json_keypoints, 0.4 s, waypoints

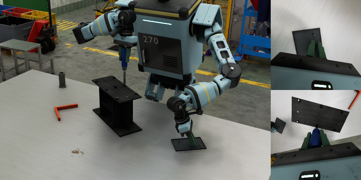R 395 -45 338, 14 -1 -99, -5 -100 0, 29. L 466 379 27, -14 42 -90, 95 32 0, 10. Base. Camera 1841 858 966, -78 -45 -42, -50 86 1
{"right": {"points": [379.2, -44.5, 456.7, 396.7, -20.6, 337.8, 394.2, -69.7, 337.8]}, "left": {"points": [482.6, 328.8, 134.3, 479.6, 383.6, 26.5, 451.6, 374.2, 26.6]}, "base": [0.0, 0.0, 0.000]}

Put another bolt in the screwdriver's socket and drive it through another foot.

{"right": {"points": [379.4, -44.5, 452.7, 396.0, -35.0, 333.8, 395.0, -55.3, 333.7]}, "left": {"points": [483.0, 328.9, 134.6, 480.2, 383.7, 26.9, 452.0, 374.3, 26.9]}, "base": [-0.1, -0.1, 0.000]}
